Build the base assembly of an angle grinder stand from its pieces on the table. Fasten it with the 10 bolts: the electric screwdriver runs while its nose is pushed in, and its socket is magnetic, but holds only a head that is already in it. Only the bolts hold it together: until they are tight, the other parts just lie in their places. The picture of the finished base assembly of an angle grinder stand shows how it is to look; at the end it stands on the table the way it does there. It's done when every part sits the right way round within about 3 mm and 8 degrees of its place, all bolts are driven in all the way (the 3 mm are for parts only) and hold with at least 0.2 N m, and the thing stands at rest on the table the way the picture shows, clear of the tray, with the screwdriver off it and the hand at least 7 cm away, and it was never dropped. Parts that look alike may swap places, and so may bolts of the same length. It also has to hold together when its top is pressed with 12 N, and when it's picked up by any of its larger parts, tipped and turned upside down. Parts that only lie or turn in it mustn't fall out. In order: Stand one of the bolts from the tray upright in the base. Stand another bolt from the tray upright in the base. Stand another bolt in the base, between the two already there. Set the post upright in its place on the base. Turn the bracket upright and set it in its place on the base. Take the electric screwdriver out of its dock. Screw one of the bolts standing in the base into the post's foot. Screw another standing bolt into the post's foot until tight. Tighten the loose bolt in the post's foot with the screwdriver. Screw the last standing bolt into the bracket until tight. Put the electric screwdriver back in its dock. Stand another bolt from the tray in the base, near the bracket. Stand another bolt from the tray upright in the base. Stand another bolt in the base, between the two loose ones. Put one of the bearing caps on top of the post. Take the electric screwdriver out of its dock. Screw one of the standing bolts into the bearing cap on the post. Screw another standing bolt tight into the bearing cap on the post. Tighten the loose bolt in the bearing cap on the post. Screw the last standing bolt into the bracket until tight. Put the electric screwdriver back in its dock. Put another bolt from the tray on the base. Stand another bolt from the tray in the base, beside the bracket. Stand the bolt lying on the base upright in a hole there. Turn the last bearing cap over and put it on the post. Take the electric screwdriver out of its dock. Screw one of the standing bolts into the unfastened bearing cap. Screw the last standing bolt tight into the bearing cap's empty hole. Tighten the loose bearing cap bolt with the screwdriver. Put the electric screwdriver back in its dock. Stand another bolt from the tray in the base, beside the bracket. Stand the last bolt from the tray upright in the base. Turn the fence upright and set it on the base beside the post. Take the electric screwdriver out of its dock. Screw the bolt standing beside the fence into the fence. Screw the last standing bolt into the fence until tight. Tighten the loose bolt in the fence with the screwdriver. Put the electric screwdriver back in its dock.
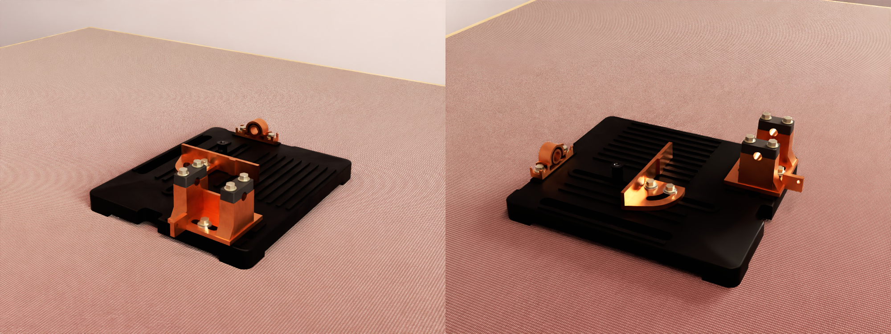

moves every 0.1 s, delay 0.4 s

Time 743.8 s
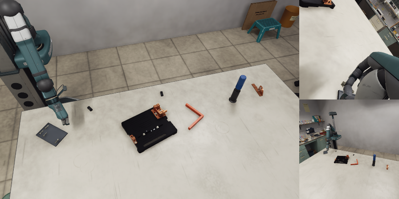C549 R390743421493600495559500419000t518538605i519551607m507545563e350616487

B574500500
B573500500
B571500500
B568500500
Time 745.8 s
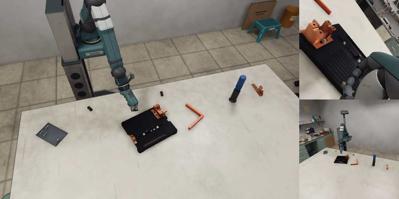C549 R474743443493600495558500419000t518538605i519551607m507545563e435616508

hold
hold
Ri502491493
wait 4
R502501498
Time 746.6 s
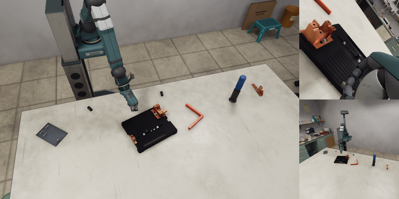C549 R474743443493600495558500419000t518538605i519551607m507545563e435616508

R504502494499500499500
R510503487498500498500
R517505478497500497500
R523507471496500496500
R527508467496501496500
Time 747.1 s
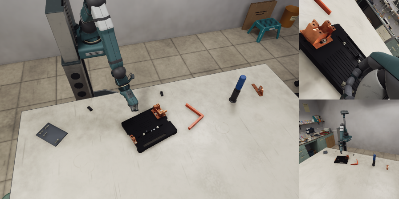C549 R475744442493600495558500419000t518538605i520551607m507545563e435617508

R530508466495501495500
R532508465495500495500
R531508466495500495500
R527507469495500495500
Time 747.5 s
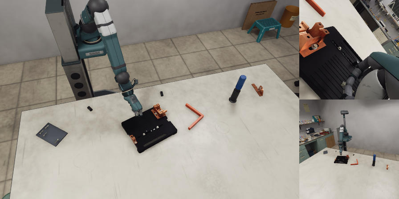C549 R484746430498599490558493419000t518538605i520551607m507545563e439625502

R521506475496500496500
R514504483497500497500
R508502491498500498500
R504500496
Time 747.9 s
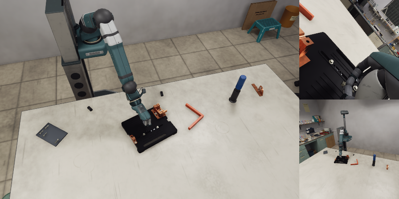C549 R496749416504599484557485419000t518538605i520551607m507545563e444636497

hold
Rt501507498
hold
hold
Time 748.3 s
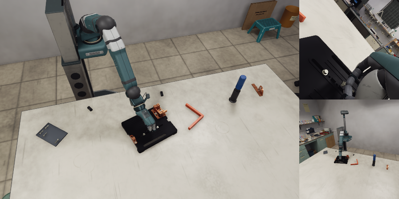C549 R500751411506598481556481419000t518538605i520551607m507545563e446641495

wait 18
R500500500501500501500
R500500499504500502500
R500501499507500504500
R501502498510500506500
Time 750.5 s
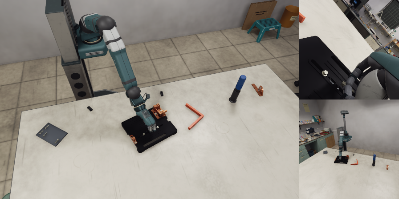C549 R501751411506598481556481419000t518538606i520552607m507545563e446641495

R501503498512500507500
R501503499513500508500
R500502499511500507500
R500501499509500505500t500506497
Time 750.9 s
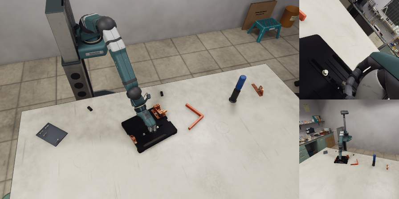C549 R500751411501599490557491418000t518538606i520552607m507545563e446643494

R500500499505500503500
R500500500
hold
hold
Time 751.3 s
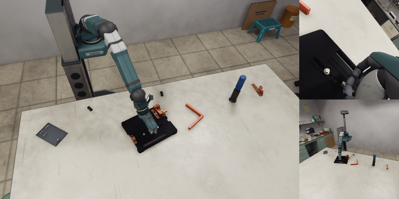C549 R500752411491599506556510418000t518538606i520552607m507545563e447648492

hold
hold
hold
hold
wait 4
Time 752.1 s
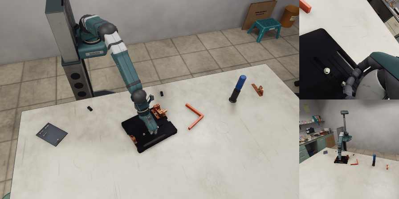C549 R500752411490599507556511418000t518538606i520551607m507545563e447648492

Rt501506498i502491492
hold
hold
hold
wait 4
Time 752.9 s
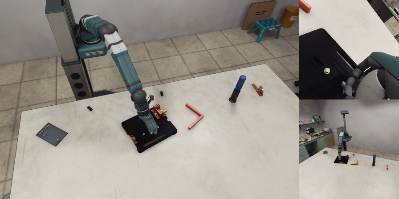C549 R500752411490599507557511418000t518538606i519552607m507545563e447648492

Rt500506498
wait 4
R500500500497500498500
R499500500493500496500
R499500501489499494500
R499499501487499493500
R499500501486499493500
R499500500487499493500
R499501501491499496500
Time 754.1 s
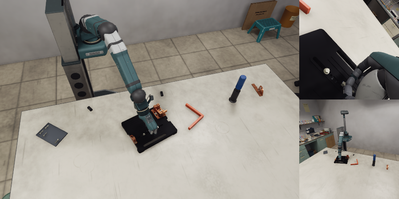C549 R500752411494600501557504418000t518538606i519552607m507545563e447645493

R499502501495499498500
hold
R500501500
hold
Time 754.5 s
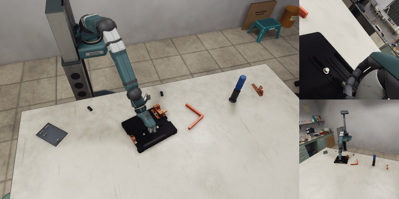C549 R500752411504598482558483420000t518538606i519551607m507545563e446643494

hold
hold
hold
hold
Rt500503499i501495497
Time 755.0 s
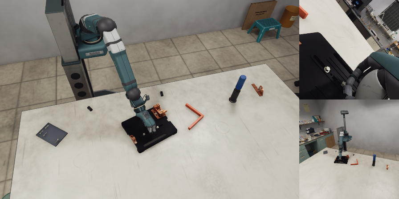C549 R500753411505598480558481421000t518538606i519551607m507545563e446643494

Rt500499500i500501500
Rt500497500i500502500
Rt500495502i499505500
Rt500492501i499511500m500499503
Rt500496500i499509500m500499506
hold
Rm500500506
